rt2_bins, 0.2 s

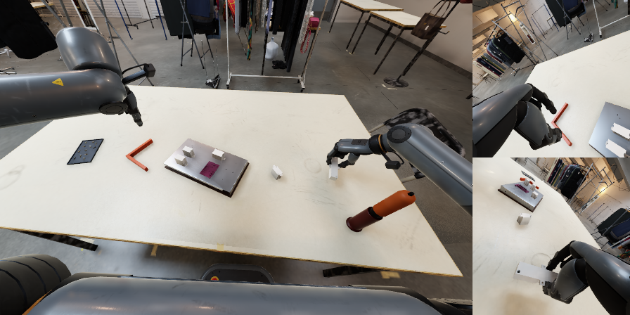R 517 -371 58, 1 3 -100, 62 79 3, 6, tips 16 31 123, 25 64 125, 6 45 63, -14 43 56. L 522 327 251, 0 0 -100, -77 -64 0, 16, tips 17 -24 123, 25 -68 125, 6 -44 75, -13 -41 66. Base. Camera 127 3 549, 64 2 -77, 4 -100 0

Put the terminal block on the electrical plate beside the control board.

0 128 128 145 128 128 128 255 128 128 128 128 128 128 128 128 128 128 128 128 128 128 144 128 128 128 213 128 128 128 128 128 128 128 128 128 128 128 128 128 128 128
